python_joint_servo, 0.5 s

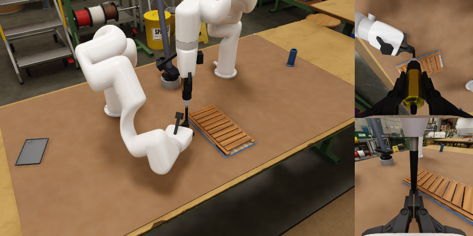R joints -19 45 17 103 39 99 -149, 434 -177 98, -63 75 -18, 77 64 0, 2. L joints 36 32 28 66 -15 87 -49, 420 -162 295, 0 1 -100, -93 36 1, 33. Camera 1213 -668 900, -67 39 -64, 51 86 -1
right.servo_j([-0.340, 0.777, 0.297, 1.791, 0.675, 1.721, -2.606])
right.gripper.move(0.002)
left.servo_j([0.625, 0.552, 0.494, 1.151, -0.260, 1.513, -0.863])
left.gripper.move(0.033)

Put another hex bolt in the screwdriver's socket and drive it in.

right.gripper.move(0.017)
left.servo_j([0.625, 0.552, 0.495, 1.147, -0.258, 1.515, -0.864])
left.gripper.move(0.000)
